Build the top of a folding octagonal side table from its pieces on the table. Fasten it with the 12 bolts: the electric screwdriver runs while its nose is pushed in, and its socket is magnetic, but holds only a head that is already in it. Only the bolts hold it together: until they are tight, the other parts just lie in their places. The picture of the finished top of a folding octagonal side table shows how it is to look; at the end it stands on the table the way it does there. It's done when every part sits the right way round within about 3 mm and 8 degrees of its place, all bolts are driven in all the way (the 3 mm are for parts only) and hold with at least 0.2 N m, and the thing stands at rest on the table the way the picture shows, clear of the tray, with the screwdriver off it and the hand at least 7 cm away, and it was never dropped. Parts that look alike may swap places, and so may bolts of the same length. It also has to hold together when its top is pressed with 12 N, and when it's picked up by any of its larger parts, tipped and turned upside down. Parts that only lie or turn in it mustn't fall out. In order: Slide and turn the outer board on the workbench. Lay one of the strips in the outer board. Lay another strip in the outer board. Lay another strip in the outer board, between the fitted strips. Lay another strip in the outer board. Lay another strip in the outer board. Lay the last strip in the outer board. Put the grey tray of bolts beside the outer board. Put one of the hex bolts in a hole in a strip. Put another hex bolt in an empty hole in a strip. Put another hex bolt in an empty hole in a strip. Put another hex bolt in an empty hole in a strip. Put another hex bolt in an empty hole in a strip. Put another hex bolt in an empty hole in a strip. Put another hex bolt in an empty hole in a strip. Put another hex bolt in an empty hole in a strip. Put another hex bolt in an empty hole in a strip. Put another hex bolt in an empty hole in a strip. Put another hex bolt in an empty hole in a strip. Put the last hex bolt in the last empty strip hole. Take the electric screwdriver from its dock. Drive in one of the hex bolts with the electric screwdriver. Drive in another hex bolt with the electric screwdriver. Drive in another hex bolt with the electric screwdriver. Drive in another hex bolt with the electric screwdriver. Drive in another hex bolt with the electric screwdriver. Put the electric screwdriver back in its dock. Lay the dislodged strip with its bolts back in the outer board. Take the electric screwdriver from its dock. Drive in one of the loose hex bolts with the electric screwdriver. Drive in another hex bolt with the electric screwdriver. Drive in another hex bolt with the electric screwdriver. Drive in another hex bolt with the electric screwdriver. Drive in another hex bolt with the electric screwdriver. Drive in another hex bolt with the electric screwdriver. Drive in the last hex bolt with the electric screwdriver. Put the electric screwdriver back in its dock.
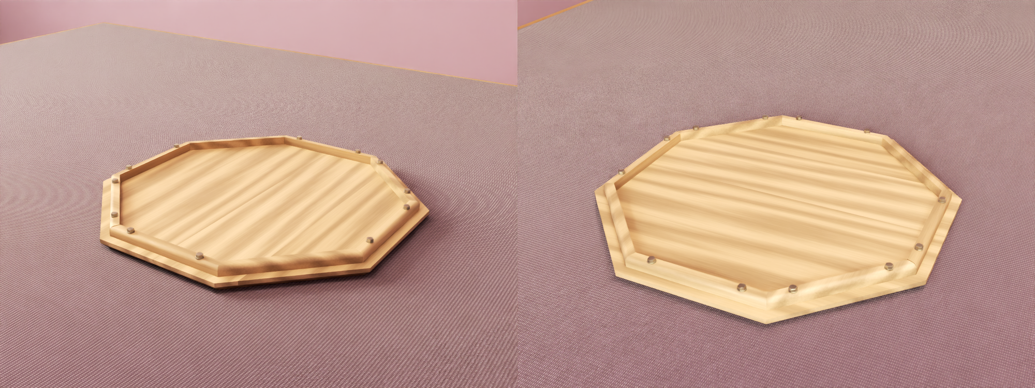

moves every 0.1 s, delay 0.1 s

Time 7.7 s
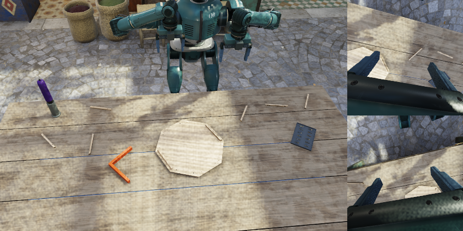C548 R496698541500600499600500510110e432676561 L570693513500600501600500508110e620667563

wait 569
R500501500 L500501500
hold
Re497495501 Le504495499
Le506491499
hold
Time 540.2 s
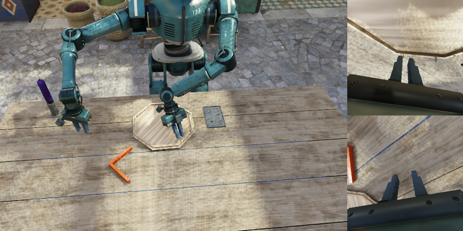C548 R397741444501600500403501524029e388667517 L510752447527587459578505562013e562676494

L528498532508490523511
L531501535509489527500
L531500536510488527500
L531499535512488527500
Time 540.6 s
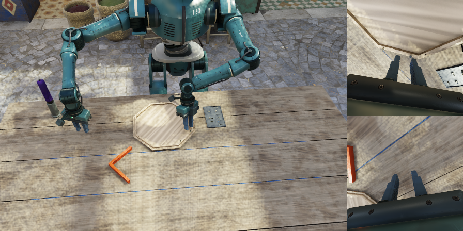C548 R397740444501600500403501524029e388667517 L523751461499596472563523574024e592677498

L531499535514488526500
L532498535515488525500
L532498536517488524500
L532499536518489523500
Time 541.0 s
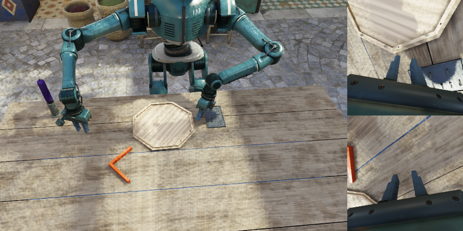C548 R397740444501600500403501524029e388667517 L537751478464593491537523590024e619680515

L531499536519489522500
L530498536521490521500
L530498536522491521500
L531498535522491520500
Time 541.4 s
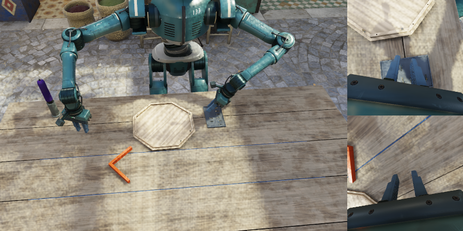C548 R397740444501600500403501524029e388667517 L548750491440580507521507598024e634680536

L528500531520492517500
L521506523515495513500
L512512514510497508500
L505514506
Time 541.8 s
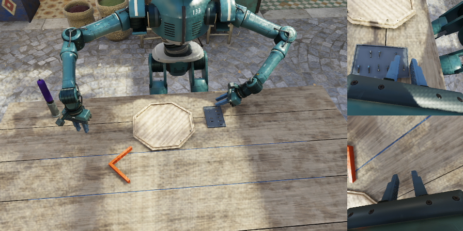C548 R397740444501600500403501524029e388667517 L558753502425563518512487598024e638682547

L501513502501500501500
L499509501
L500505500500500500500
hold
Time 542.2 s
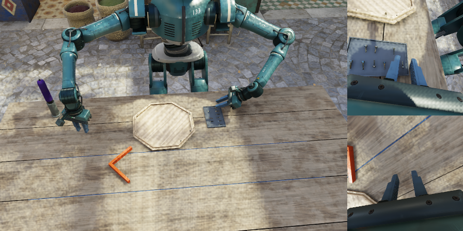C548 R397740444501600500403501524029e388667517 L558756502424563518513487598024e637683546

hold
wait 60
L500500500500499500487
L500501501500498500500
L500502501501496500500
